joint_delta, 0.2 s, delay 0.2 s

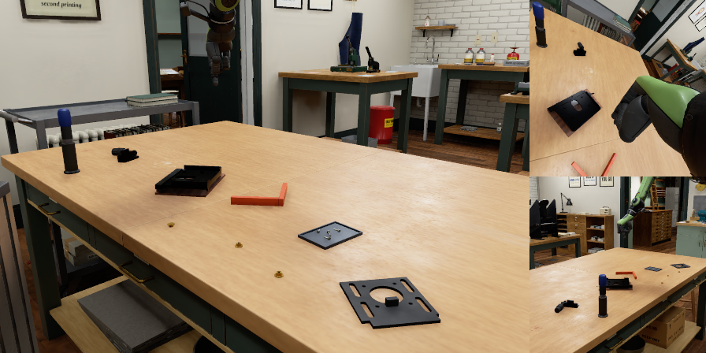R joints -54 118 105 -12 113, 458 -410 298, -5 -2 -100, 99 10 -5, 0, tips 21 44 80, 18 47 124, 6 44 74, -10 40 66. Torso joints 886. Base. Camera -687 -458 389, 96 -6 -29, -7 -100 -1

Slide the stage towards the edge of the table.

R511420486500449500t500501499i500501500m500500500r500499500 B493500555
